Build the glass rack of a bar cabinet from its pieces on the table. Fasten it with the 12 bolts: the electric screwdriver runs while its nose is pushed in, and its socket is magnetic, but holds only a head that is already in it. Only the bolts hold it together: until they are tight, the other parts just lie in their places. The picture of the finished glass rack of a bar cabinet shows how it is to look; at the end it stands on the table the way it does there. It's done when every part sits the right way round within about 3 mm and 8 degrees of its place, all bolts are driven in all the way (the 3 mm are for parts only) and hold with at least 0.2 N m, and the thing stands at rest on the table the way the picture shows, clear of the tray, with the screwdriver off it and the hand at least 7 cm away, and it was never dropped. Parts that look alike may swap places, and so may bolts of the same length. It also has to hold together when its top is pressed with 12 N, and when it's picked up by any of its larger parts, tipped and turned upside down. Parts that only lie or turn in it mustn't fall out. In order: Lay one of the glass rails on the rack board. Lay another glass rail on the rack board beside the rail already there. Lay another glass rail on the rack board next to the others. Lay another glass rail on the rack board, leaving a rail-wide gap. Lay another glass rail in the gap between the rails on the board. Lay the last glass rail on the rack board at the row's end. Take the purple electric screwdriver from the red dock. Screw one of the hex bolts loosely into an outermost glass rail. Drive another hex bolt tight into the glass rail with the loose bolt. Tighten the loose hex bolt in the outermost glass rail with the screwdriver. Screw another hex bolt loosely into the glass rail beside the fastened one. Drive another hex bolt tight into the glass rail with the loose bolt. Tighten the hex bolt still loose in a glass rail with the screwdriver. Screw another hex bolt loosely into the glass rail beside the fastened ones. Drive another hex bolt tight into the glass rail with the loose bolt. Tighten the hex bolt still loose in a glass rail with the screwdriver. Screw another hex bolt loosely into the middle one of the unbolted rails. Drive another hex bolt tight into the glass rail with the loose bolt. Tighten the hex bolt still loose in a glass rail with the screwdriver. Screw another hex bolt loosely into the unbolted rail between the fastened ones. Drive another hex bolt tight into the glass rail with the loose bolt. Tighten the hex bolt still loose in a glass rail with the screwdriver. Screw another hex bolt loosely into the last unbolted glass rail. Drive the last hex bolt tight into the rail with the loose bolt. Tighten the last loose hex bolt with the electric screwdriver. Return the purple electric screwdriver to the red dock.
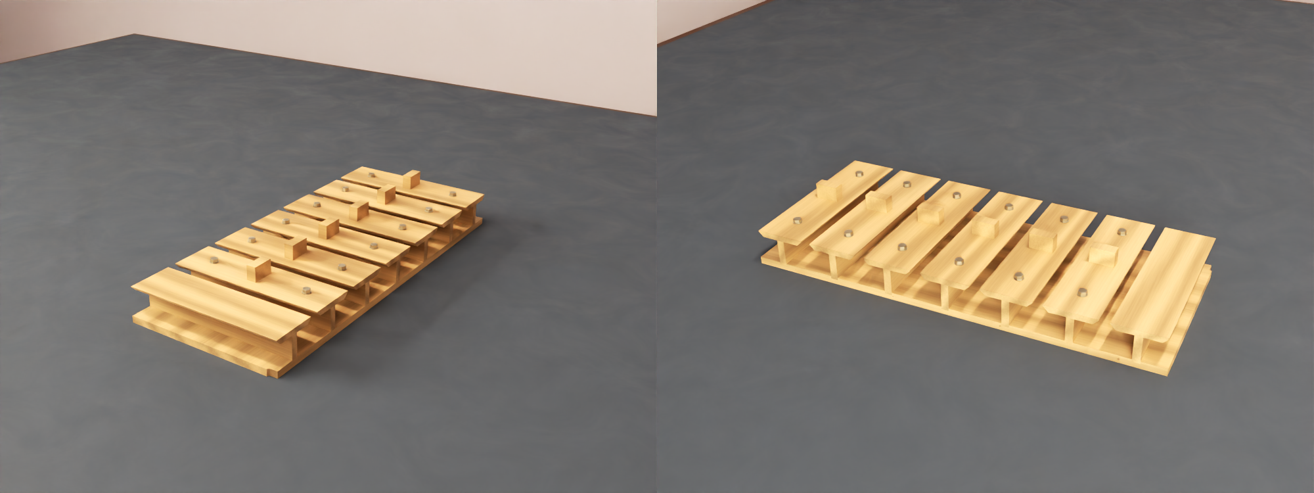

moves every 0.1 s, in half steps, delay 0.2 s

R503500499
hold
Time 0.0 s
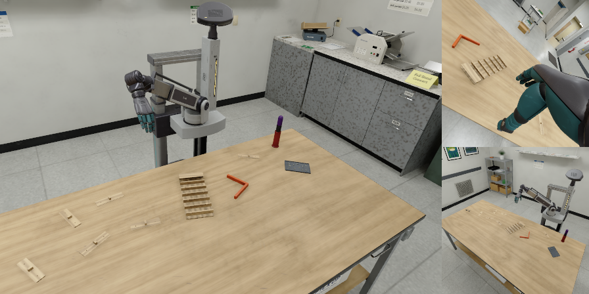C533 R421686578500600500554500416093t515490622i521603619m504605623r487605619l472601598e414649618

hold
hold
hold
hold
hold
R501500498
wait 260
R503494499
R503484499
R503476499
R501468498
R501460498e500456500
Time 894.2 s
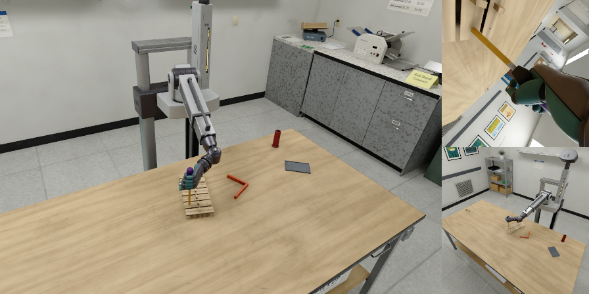C533 R464721510404510474528522407000t536565601i519531573m505529574r492526568l480528567e496699570

hold
hold
R500500500499500497500t499502500
hold
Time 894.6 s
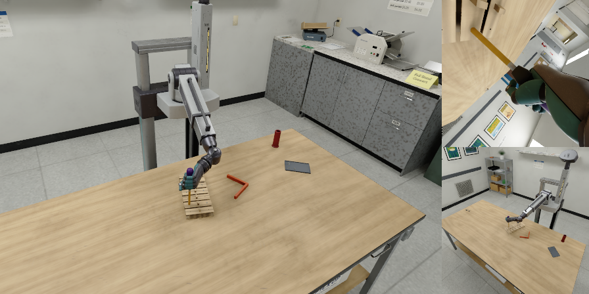C533 R465721510404510474528522407000t536565601i519531573m505529574r492526568l480528567e497699570

hold
Rt498503499
hold
hold
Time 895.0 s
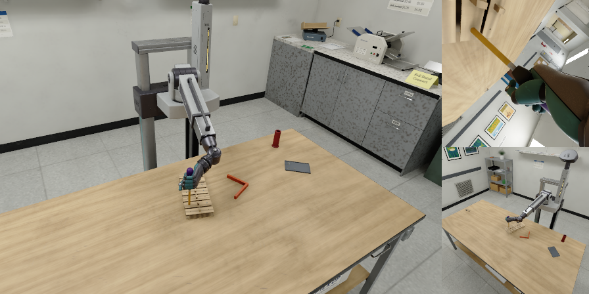C533 R465721510404510474528522406000t536565602i519531573m505529574r492526568l480528567e496699570

Rt498503498
hold
hold
Rt498504498
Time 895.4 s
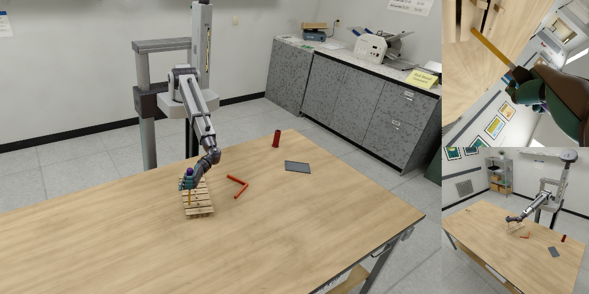C533 R465721510404510474528522406000t536565602i519531573m505529574r492526568l480528567e496699570

hold
hold
Rt498503498
Rr500501496
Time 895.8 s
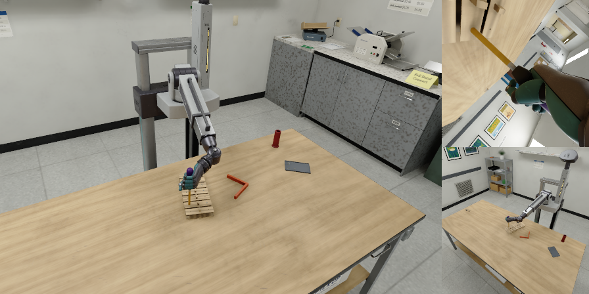C533 R465721510404510474528522406000t536565602i519531573m505529574r492526568l480528567e496699570

hold
hold
hold
Rr500500496
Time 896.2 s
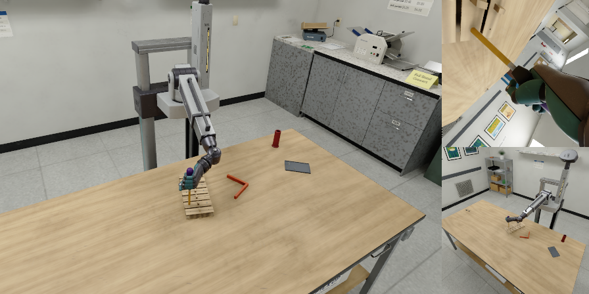C533 R465721510404510474528522406000t536566601i519531573m505529574r492526568l480528567e496699570

hold
hold
hold
hold
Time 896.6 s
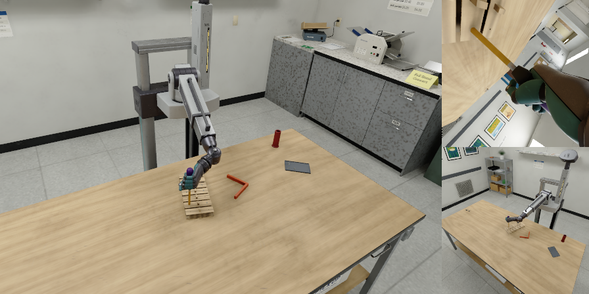C533 R465721510404510474528522406000t536566601i519531573m505529574r492526568l480528567e496699570

hold
hold
hold
Rr500499496
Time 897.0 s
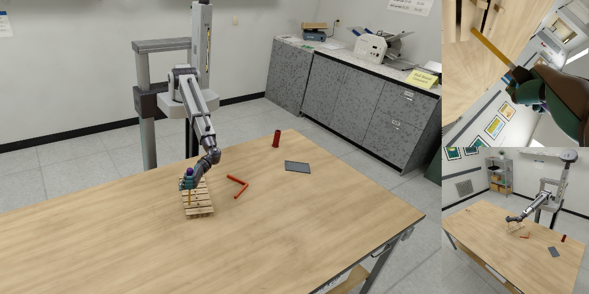C533 R465721510404510474528522406000t536566601i519531573m505529574r492526568l480528567e496699570

Rt498502499
hold
hold
Ri500500495
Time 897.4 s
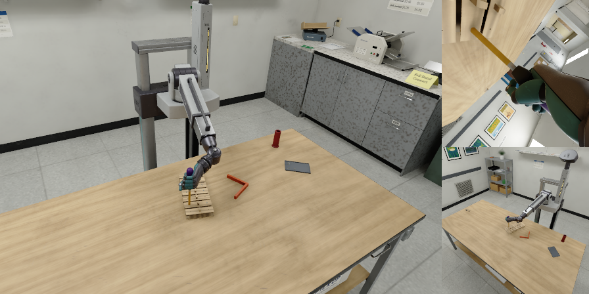C533 R465721510404510474528522406000t536565601i519531573m505529574r492526568l480528567e496699570

hold
hold
Ri501499495
hold
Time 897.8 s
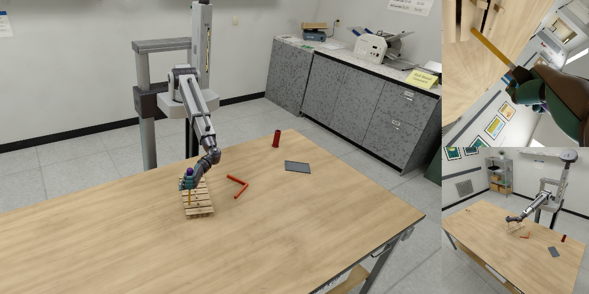C533 R465721510404510474528522406000t536565601i519532573m505529574r492526568l480528567e496699570

Rl501500485
hold
hold
Rl502501486
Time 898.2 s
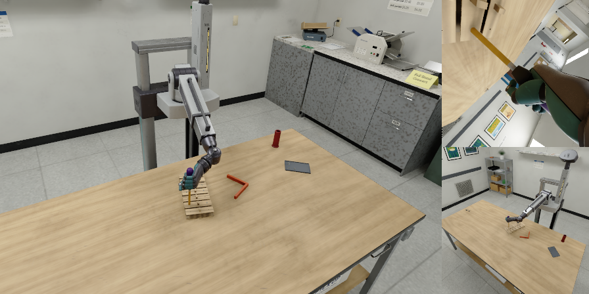C533 R465722510404510474528522406000t536565601i519532573m505529574r492526568l480527567e496699570

hold
hold
R501502498r500500497
R501504498l502501485
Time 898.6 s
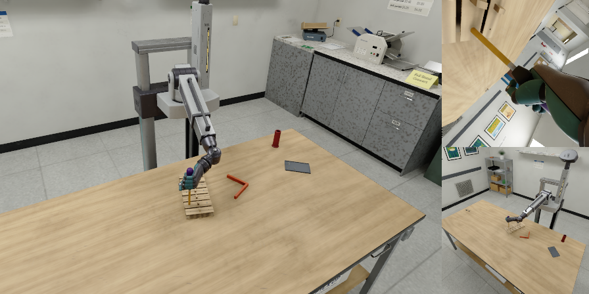C533 R465721510404510474528522406000t536565601i519532573m505529574r492526568l480527567e496699570

R501506498
R501508498
hold
R501506498
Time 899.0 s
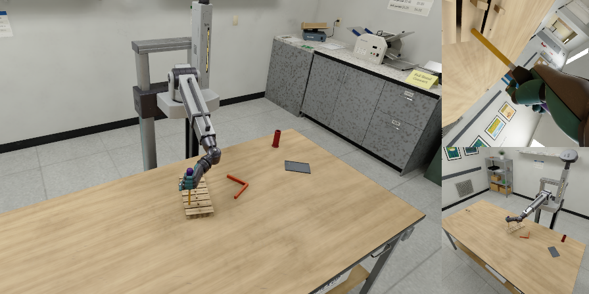C533 R465722510404511474528522406000t536565602i519532574m505529574r492526568l480527567e496699570

hold
R501506498
hold
Ri502498495r500501496l503501485
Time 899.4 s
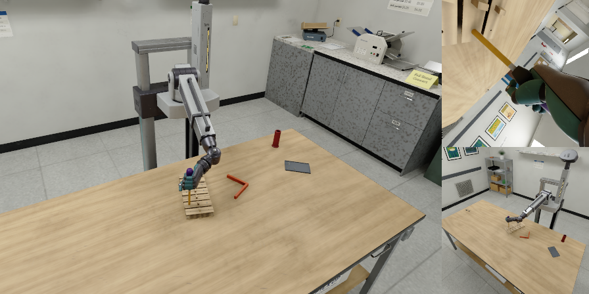C533 R464722510404511474528522406000t536565602i519532574m505529574r492526568l480527567e496699570

hold
hold
R503506499
Rt498501500l503501486
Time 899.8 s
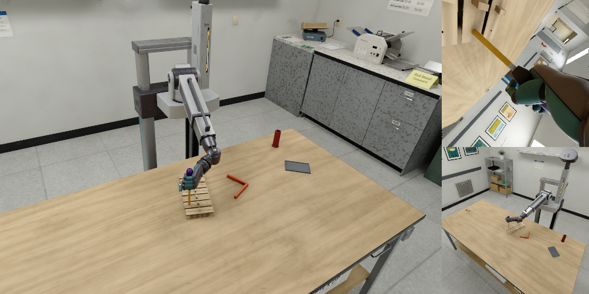C533 R464722510404511474528522406000t536565602i519531574m505529574r492526568l480528567e496699570

Ri501499494
Rt499500500
R501506498r500500496
hold
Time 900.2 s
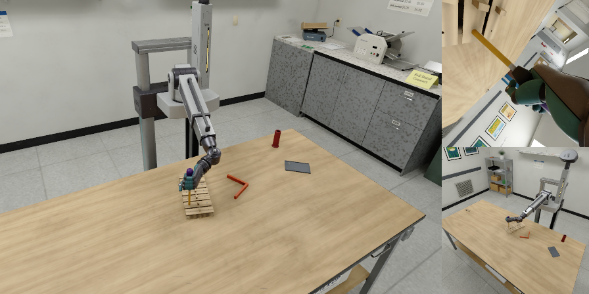C533 R464723510404511474528521406000t536564602i519531574m505529574r492526568l480528567e496700570

Rl502501486
hold
R501506498
hold
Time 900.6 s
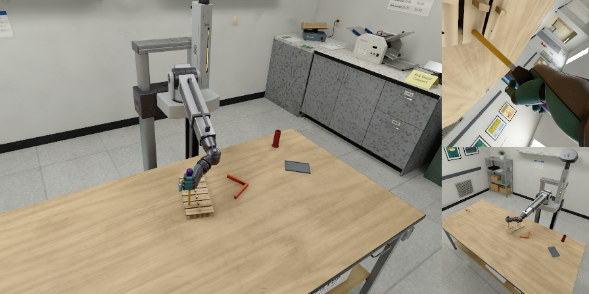C533 R464723510404511473528521407000t536564602i519531574m505529574r491527569l480528567e496700570

Ri500499494r500499496
hold
hold
hold
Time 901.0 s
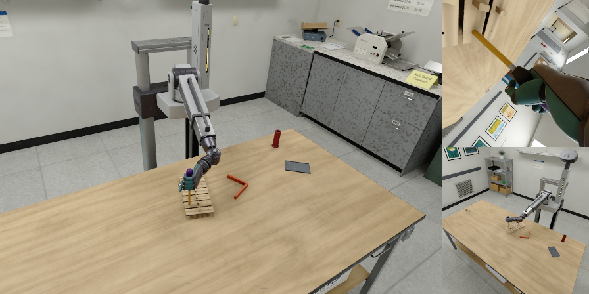C533 R464723510404511474528521406000t536564602i519531574m505529574r491526569l480528567e496700570

Rl503501485
hold
Ri501500494
Rt498502499
Rt497502499
Rt497503499
Rr501500495
hold
Rt497502499
Rl502501485
Rt497503499
hold
Rr500500495
hold
hold
Ri502499494
Rt497503498
Rl503501485
hold
hold
hold
hold
hold
Rr500500495
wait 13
R502504496
R499500493504502500500
R495500485512502498500
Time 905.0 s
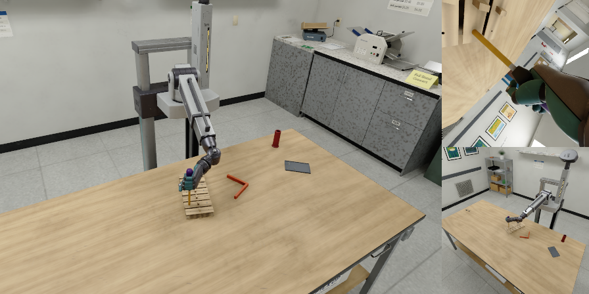C533 R464723510404511474528522406000t534565602i519532574m505529574r492526568l480528567e496700570

R490506476520502493500
R487512469526502489500t498503498
R486514466529502488500
R486514466529502488500
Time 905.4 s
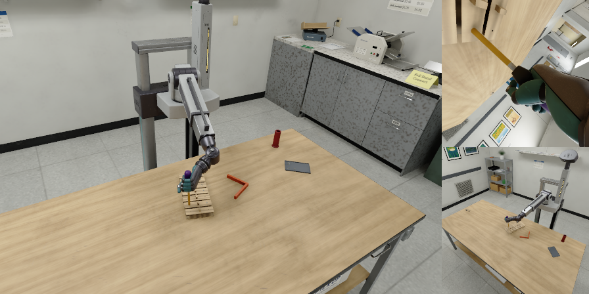C533 R462724505405520478528533410000t534565602i519532574m505529574r492526568l480528567e494695563

R487516469528504490500i502498494
R491516475525504491500
R492512482518504492500t498502499
R496506490510502496500
